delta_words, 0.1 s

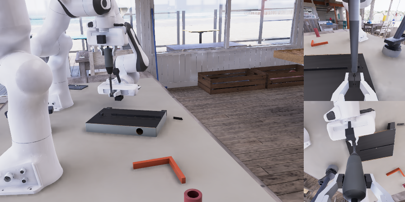R -201 174 1256, 0 100 0, 89 0 -46, 38. L -198 373 1266, -30 10 -95, -95 0 30, 2. Camera 486, -1 31 95, 100 4 0

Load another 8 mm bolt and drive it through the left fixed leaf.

R down 2 near 1 tipaway 0 close 38 L up 1 tipaway 0 open 2
